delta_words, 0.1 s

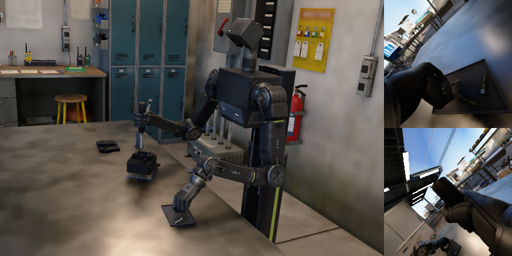R -161 430 1566, 65 -7 -76, -76 -15 -63, 0, tips 31 54 86, 16 29 61, 5 27 61, -7 23 58, -18 23 58. L 3 683 1220, -6 100 -5, 74 7 67, 0, tips 15 -34 89, 16 -45 90, 5 -38 53, -8 -36 47, -18 -35 43. Base. Camera 699, 2 28 96, 100 -6 0

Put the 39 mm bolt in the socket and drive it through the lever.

R right 0 tipaway 0t498509494i502509481m500511486r498513483l499511479 L right 39 down 1 away 18 tipaway 1 cw 3 tipright 2t502488492i503513491m500501501r500500500l501501501 B500500500
